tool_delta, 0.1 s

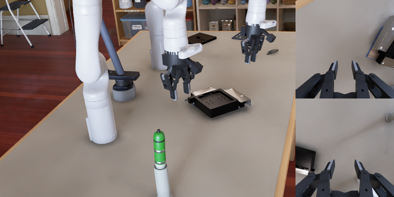R 31 638 1323, 0 100 1, -75 1 -66, 50. L 343 728 1756, -14 99 -5, -72 -14 -68, 36. Camera 851, -5 44 90, 99 12 0

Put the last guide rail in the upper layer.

R528542480499500494500 L484452497502500525500
